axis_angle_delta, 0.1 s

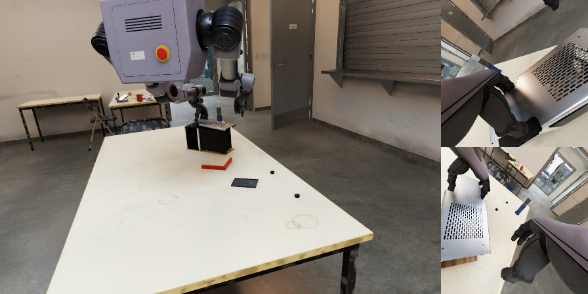R 695 -98 226, 0 0 -100, 84 55 0, 60, tips 15 9 124, 24 84 126, 5 84 125, -14 84 122, -36 85 109. L 683 152 178, -5 15 -99, -96 28 9, 64, tips 15 -7 124, 24 -89 125, 5 -85 125, -15 -89 121, -36 -84 109. Base. Camera -901 -474 591, 90 29 -33, 28 -96 -7

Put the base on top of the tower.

right position: 0.0 0.0 0.0; gripper: 6.0; thumb: 0.0 0.0 0.0; index: 0.0 0.0 0.0; middle: 0.0 0.0 0.0; ring: 0.0 0.0 0.0; little: 0.0 0.0 0.0
left position: 0.1 -0.1 -0.1; rotation: -0.74 -0.25 0.63 0.1; gripper: 4.9; thumb: 0.1 -1.1 0.0; index: 0.2 0.6 0.1; middle: 0.0 0.0 0.0; ring: -0.2 0.2 0.0; little: -0.4 0.2 0.0
base: 0.0 0.0 0.0
